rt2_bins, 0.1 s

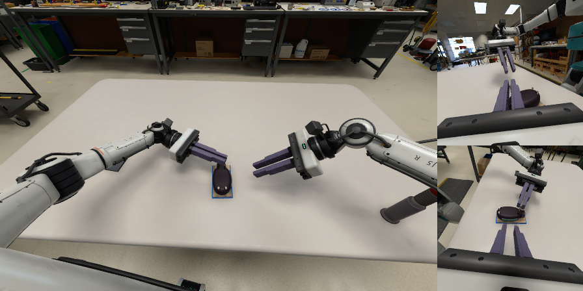R 464 -44 96, -6 74 -67, 100 9 0, 20. L 486 73 90, -18 -98 -12, -98 17 4, 6. Base. Head 12 47. Camera 148 16 528, 67 14 -73, 20 -98 0

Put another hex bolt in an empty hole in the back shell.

0 128 128 128 128 128 128 214 129 127 125 126 127 128 255 128 128 128 128 128
